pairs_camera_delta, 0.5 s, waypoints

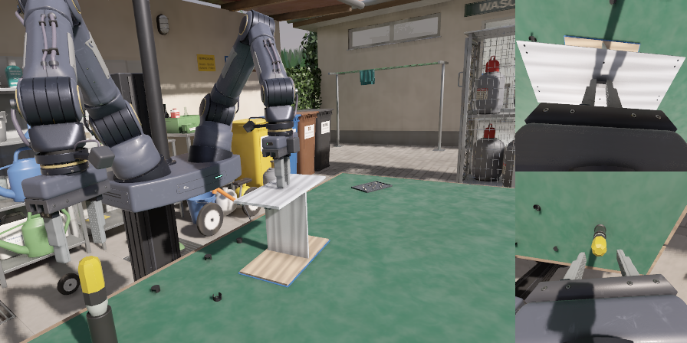R -280 116 532, 7 97 23, -37 24 -90, 58. L 66 25 866, 8 97 22, 53 -23 82, 17. Base. Camera 436, -7 -97 -23

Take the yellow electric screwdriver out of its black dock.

R: position x=+0 y=+0 z=+0 | L: position x=+0 y=+2 z=+0 grip=+15
